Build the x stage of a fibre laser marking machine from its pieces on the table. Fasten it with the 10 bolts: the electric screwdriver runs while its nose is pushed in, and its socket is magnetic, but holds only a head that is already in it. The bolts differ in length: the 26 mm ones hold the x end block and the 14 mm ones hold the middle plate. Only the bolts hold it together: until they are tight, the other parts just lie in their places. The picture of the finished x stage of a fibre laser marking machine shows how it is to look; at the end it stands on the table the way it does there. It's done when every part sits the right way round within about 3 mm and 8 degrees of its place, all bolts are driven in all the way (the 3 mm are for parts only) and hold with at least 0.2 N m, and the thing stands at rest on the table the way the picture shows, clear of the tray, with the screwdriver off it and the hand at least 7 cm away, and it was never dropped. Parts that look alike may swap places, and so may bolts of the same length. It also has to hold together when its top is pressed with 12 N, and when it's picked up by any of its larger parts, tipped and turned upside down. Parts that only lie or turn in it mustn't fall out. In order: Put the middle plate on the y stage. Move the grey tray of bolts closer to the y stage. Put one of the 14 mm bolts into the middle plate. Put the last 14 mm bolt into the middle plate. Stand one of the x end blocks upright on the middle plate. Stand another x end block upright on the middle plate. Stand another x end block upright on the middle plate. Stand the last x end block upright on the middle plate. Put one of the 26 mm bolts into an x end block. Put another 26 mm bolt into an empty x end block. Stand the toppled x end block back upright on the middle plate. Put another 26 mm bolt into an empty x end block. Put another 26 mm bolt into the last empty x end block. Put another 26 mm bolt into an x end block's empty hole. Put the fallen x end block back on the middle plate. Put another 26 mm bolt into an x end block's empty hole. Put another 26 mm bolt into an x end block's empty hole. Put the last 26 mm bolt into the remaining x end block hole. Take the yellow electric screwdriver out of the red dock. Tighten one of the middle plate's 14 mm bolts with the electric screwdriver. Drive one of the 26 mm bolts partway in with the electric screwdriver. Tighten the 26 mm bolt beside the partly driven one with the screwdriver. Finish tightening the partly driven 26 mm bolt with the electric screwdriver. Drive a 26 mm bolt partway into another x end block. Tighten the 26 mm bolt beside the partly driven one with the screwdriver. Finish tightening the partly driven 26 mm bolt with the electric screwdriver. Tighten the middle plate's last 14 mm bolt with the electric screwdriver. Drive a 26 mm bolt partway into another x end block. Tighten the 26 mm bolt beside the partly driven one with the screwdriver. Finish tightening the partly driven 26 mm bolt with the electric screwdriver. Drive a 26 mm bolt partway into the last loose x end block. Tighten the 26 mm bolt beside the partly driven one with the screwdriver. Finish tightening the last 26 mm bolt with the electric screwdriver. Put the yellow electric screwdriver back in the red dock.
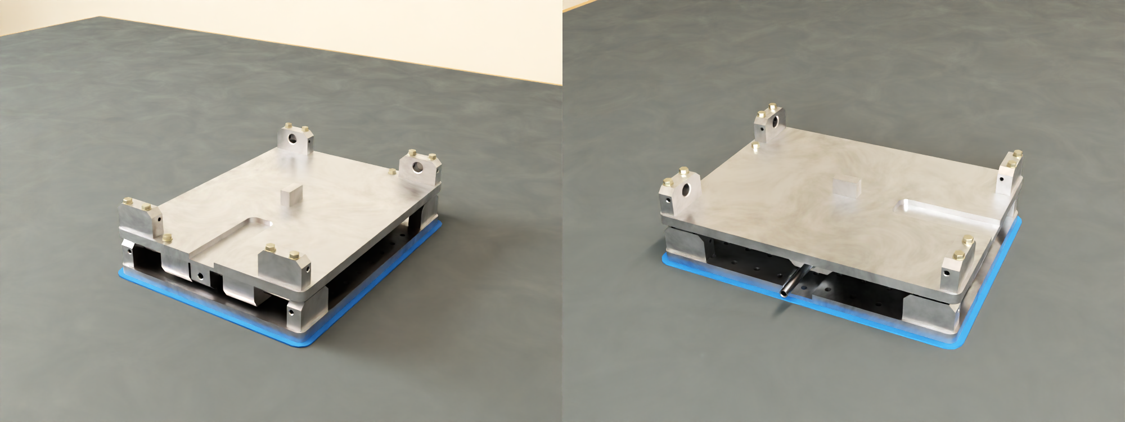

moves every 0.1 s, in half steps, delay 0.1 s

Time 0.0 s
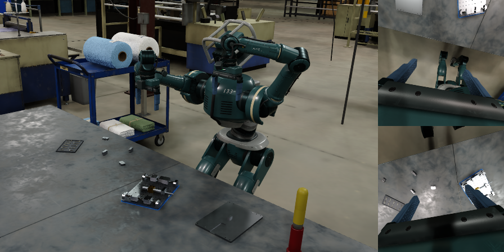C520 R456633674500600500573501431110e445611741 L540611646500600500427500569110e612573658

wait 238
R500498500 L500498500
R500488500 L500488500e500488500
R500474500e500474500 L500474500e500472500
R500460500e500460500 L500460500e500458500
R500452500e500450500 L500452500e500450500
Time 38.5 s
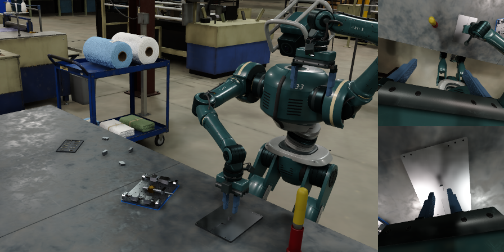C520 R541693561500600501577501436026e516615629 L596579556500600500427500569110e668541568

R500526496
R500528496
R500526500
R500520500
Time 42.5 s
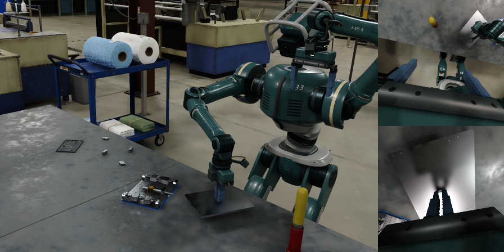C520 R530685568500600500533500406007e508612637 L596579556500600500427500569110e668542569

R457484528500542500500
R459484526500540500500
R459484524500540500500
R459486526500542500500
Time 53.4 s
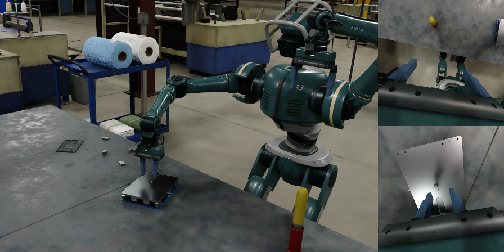C520 R463684611500600499405500532044e488610679 L596579556500600500427500569110e668542569

R462498540502490500519
R462504542502490500500
R466506543500490500520
R466510541500490500500
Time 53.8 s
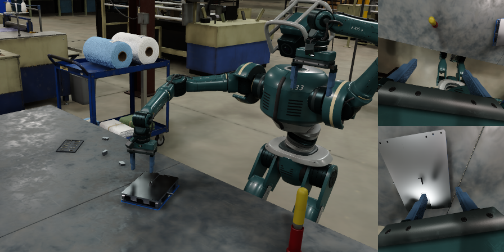C520 R455683620500600500403500525072e488610684 L596579556500600500427500569110e668542569

R464512539500490500520
R464512539500490500500
R466514539500488500516
R464516543500488500500
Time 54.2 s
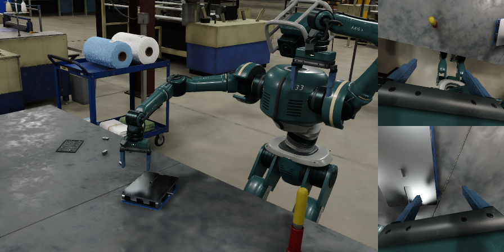C520 R448686629500600500401500517101e488611688 L596579556500600500427500569110e668542569

R457518546500488500505
R457518548500488500500
R459518546502488502500
R468514535502492502500
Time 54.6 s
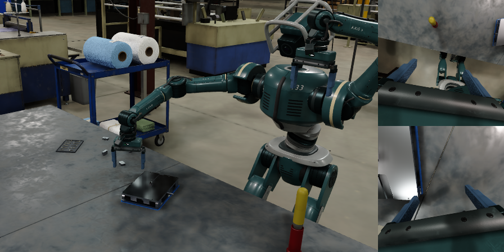C520 R439690639501600500400501508110e488613691 L596579556500600500427500569110e668542569

R479510524500494500500
R489506511
R496502504
hold
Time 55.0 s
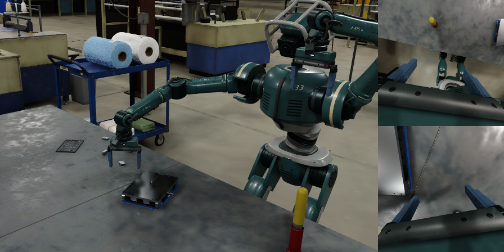C520 R435692643500600500400500504110e488615691 L596579556500600500427500569110e668542569

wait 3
B500498500
B500495500
B500491500
B500488500
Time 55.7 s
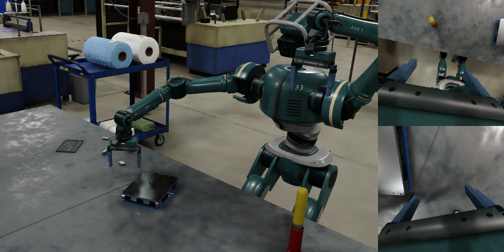C520 R434692644500600500400500504110e488615692 L596579556500600500427500569110e667542569

B500486500
B500483500
B500480500
B500478499
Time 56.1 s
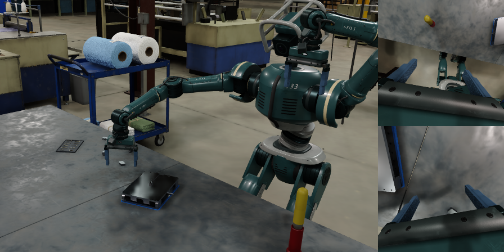C520 R430692648500600500400500504110e483615696 L591579561500600500427500569110e663542573

B500476499
B500473500
B500470500
B500468500
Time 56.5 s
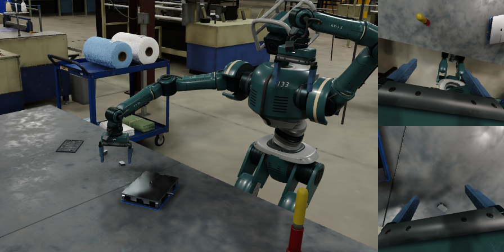C520 R422692655500600500400500504110e476615703 L584579568500600500428500569110e655542581

B500467500
B500466500
B500464499
B500463499
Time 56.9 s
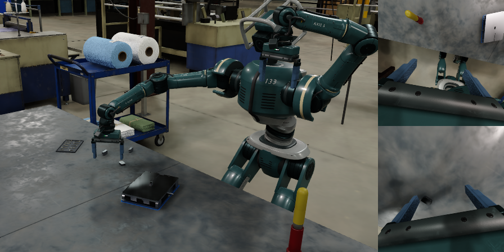C520 R412692665500600500400500504110e465615713 L573579578500600500428500569110e645542591

B500462500
B500461500
B500461500
B500461499
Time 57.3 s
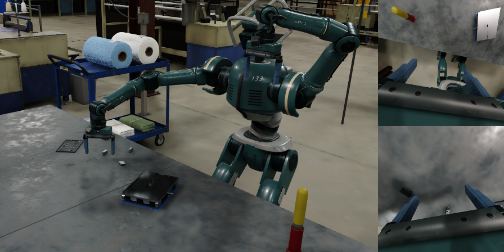C520 R400692677500600500400500504110e453615725 L561579589500600500428500569110e632542602

B500460499
B500461500
B500461500
B500462500
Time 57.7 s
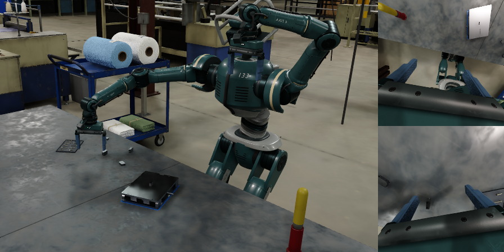C520 R387692689500600500400500504110e441615737 L548579601500600500428500569110e620542614

B500463499
B500464499
B500465500
B500467500
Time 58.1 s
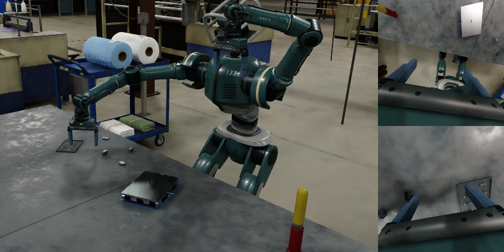C520 R376692701500600500400500504110e429615748 L536579613500600500428500569110e608542625

B500470500
B500471500
B500473500
B500475499
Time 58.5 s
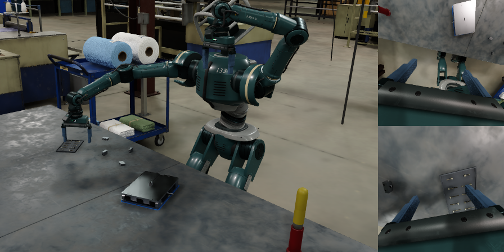C520 R366692710500600500400500504110e419615758 L527579622500600500428500569110e598542634

B500478499
B500481500
B500484500
B500486500
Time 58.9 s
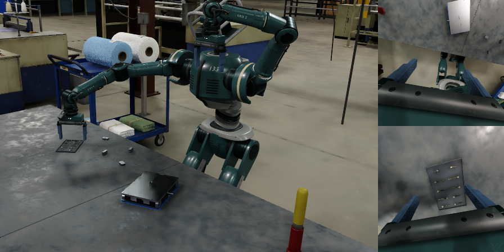C520 R359692717500600500400500505110e412615765 L519579629500600500428500569110e591542641

B500489500
B501492500
B501495500
hold
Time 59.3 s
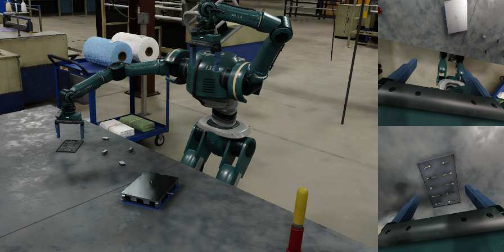C520 R355692721500600500400500505110e409615768 L516579633500600500428500569110e587542644

hold
hold
hold
hold
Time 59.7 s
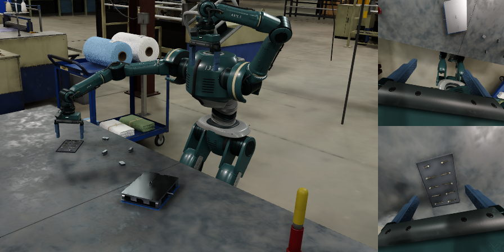C520 R355692721500600500400500505110e408615768 L515579633500600500428500569110e587542645

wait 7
R500502498
R498504496
R499508494
R499510494
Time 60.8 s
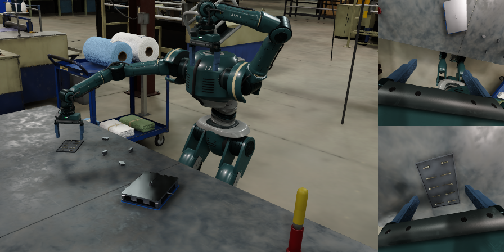C520 R354692720500600500400500505110e408615768 L515579633500600500428500569110e587542645

R501510494500498500500
R500510496
hold
R500502500
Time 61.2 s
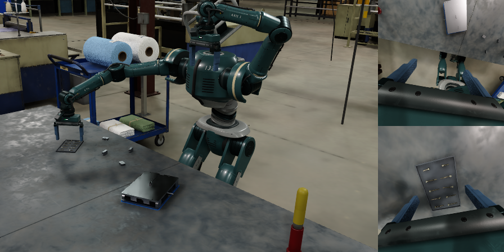C520 R354694719500600500400500504110e408616766 L515579633500600500428500569110e587542645

hold
R500500500
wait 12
R500504500
R500510500
R500520500
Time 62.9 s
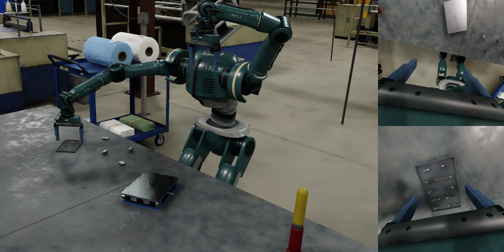C520 R354695719500600500400500504110e408617766 L515579633500600500428500569110e587542645

R498526500500500500497
R498526500
R500520500500500500497
R500516500
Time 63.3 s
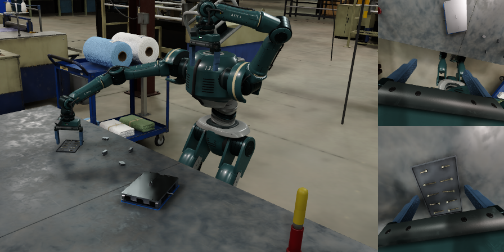C520 R354700719500600500400500504104e409619764 L515579633500600500428500569110e587542645

R500514500
R500510500
R500506500500500500480
hold
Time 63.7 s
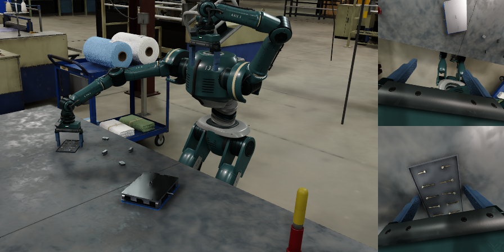C520 R354703719500600500400500504100e409621762 L515579633500600500428500569110e587542645

hold
hold
R500502500
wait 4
Re504514504
hold
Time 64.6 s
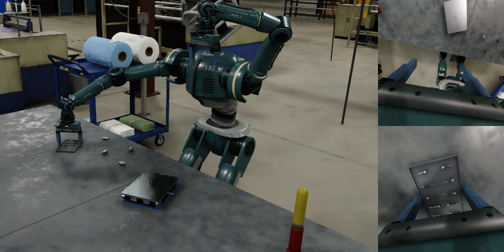C520 R354703719501600500400501504096e409621762 L515579633500600500428500569110e587542645

hold
R500498500
R502492498
R506484497
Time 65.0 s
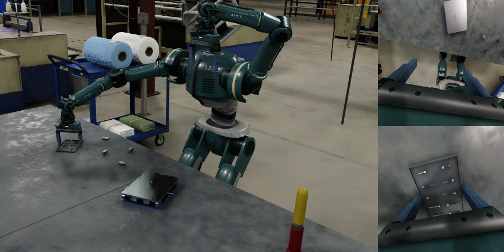C520 R354703719500600500400500504096e410623763 L515579633500600500428500569110e587542645

R513474493
R521462488
R532454485
R542456482
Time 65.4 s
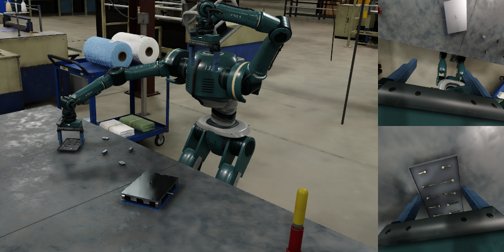C520 R357699718500600501400500504096e409620766 L515579633500600500428500569110e587542645

R550462479
R557466476
R559468474
R557472474
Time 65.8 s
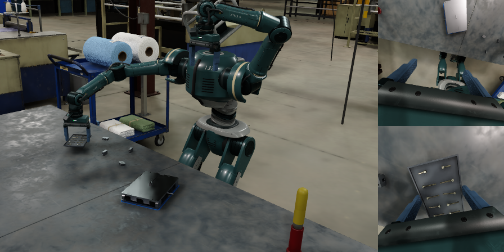C520 R367692714500600501400500504096e409616772 L515579633500600500428500569110e587542645

R559478474
R559482474
R559482474
R559482474
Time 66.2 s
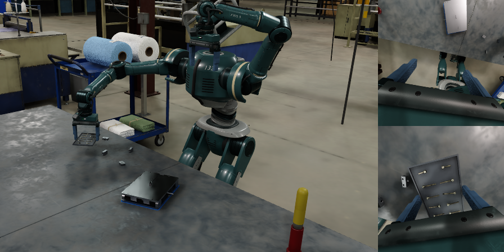C520 R380688708500600501400500504096e409615774 L515579633500600500428500569110e587542645

R561484472
R563486472
R563490474
R561492474
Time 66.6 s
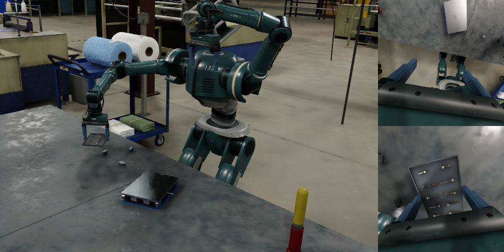C520 R393686702500600501400500504096e409614773 L515579633500600500428500569110e587542645

R563492474e498496480
R563492474
R561494476
R563496476
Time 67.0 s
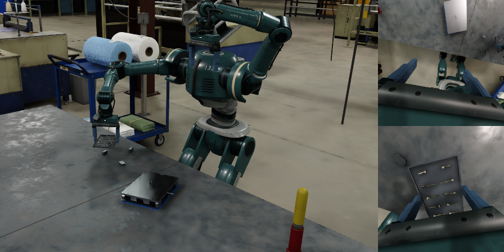C520 R407686697500600500400500504096e408614769 L515579633500600500428500569110e587542645

R563498474
R563500472
R561502474
R561502476
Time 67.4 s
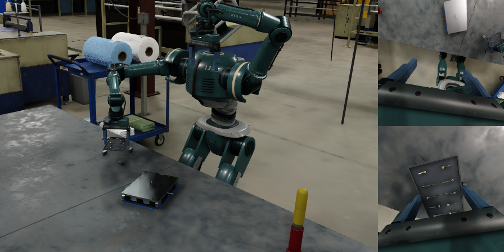C520 R420686691500600500400500504096e408616763 L515579633500600500428500569110e587542645

R559502476
R561504474e506506456
R561506474
R559508474
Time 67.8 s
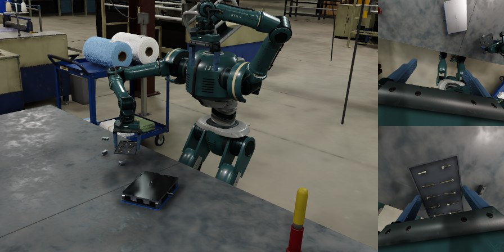C520 R433688685500600500400500504096e410619754 L515579633500600500428500569110e587542645

R559514474
R559518476
R555520477
R551522477
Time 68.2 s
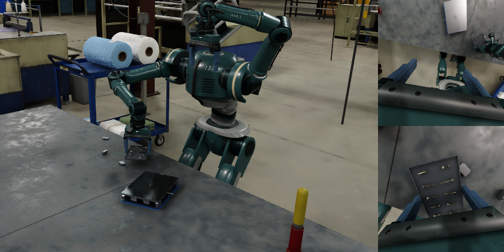C520 R446693680500600500400500504096e413622744 L515579633500600500428500569110e587542645

R542524482
R532524485
R521520492
R515514495
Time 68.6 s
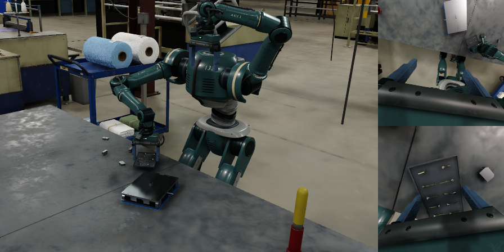C520 R455699676500600500400500504096e417627737 L515579633500600500428500569110e587542645

R508510499
R502508500
R500504500
R500500500
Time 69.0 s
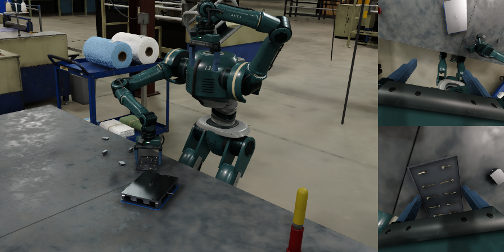C520 R457703675500600500400500504096e418629735 L515579633500600500428500569110e587542645

R500502500
hold
R500504500
hold
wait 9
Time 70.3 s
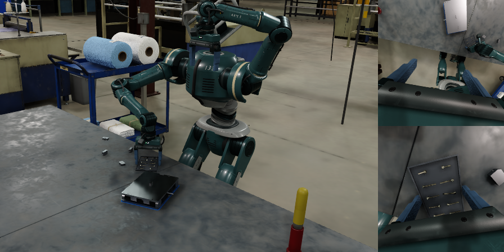C520 R457703675500600500400500504096e418630735 L515579633500600500428500569110e587542645

hold
hold
hold
hold
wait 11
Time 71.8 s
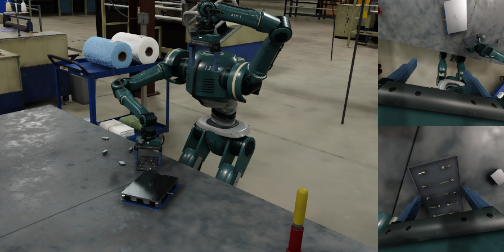C520 R457703675500600500400500504096e418630735 L515579633500600500428500569110e587542645

hold
hold
hold
hold
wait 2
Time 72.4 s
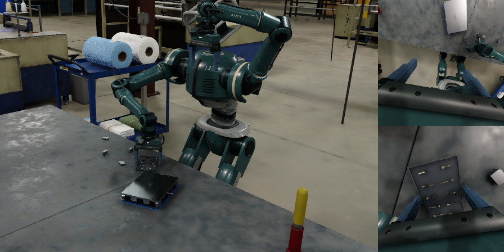C520 R457703675500600500400500504096e418630735 L515579633500600500428500569110e587542645

hold
hold
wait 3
R500502502500500500514
R500508502500500500512
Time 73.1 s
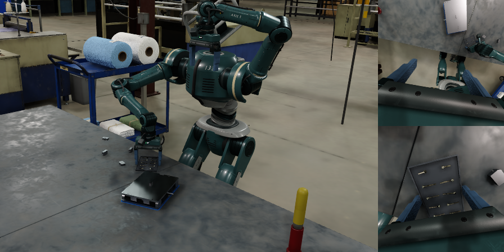C520 R457703675500600500400500504096e418630735 L515579633500600500428500569110e587542645

hold
hold
R504508500
R504506500 L498504496500502502500
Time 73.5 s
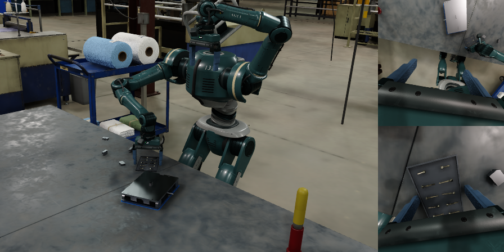C520 R457703675500600500400500504107e418629735 L515579633500600500428500569110e587542645

R504504500 L497508488502506504496e506514482
R502496500 L494520479501514510500e512532461
R500484500500500500495 L491536469501520514500e519548448
R500472500500506502500 L489552465500522518500
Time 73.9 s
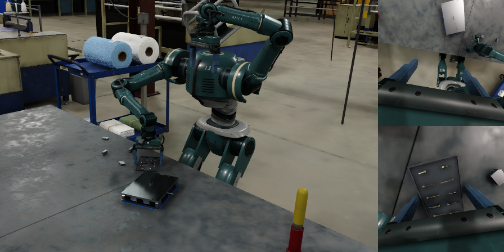C520 R457703675500600500400500504108e418629735 L514581630496600500432497573106e588546641

R502466500500514500484e494480495 L488564463500524520495
R502468498500524500500 L487572465500526522500
R501472494500534500482 L489576465498528522497
R503478490500542500500 L491578465496528522500
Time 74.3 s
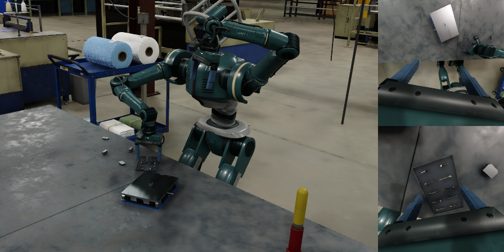C520 R457696675500600500401500514089e417626735 L512594623482598502447488584101e594557631

R503484488502546500481 L491578465496526522497
R504488484502548500500 L491578465496524522500
R504490480500546500481 L491576467494524521500
R504494480500546500500 L491576467492524523500
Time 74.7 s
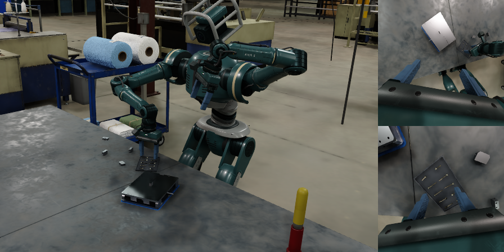C520 R458692672500600501411499546061e418626733 L510611615467594505468484593095e601571625

R504500480500548500481 L489576467492524523496
R504502480500548500500 L489578467492524521500
R504502478500546500482 L489578467490524521500
R504504480500548500500 L491578467488522523500
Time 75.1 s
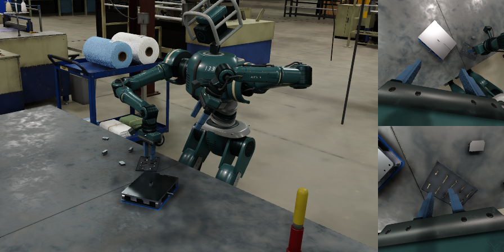C520 R459692668500600501433499574034e420628730 L508628608453588507489486598091e606583622

R506508480498548500488 L493576469487522525500
R504510480498550500500 L493570471488520523500
R504514480500554500500 L492564475488518519503
R504516482500554500500 L494548479490512515500
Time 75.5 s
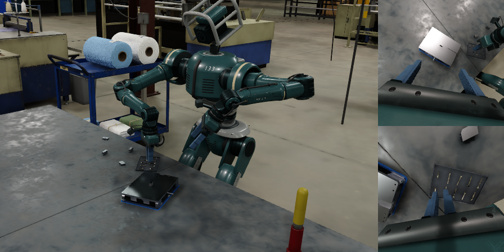C520 R461693663500600500465500594013e422631727 L506645601439579509507494600091e609593621

R504518484500552500500 L495530485495508510496
R503514488500542500500 L499516492497504506500e494496497
R501510494500526500503 L498506498498502502500
R500506498500514500500
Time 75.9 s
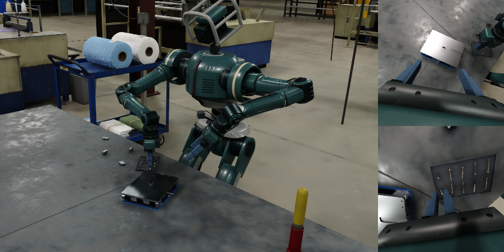C520 R462697660500600500502500600013e425634725 L505653597434574510514500599090e608595621

hold
R500500500500500500496
hold
hold
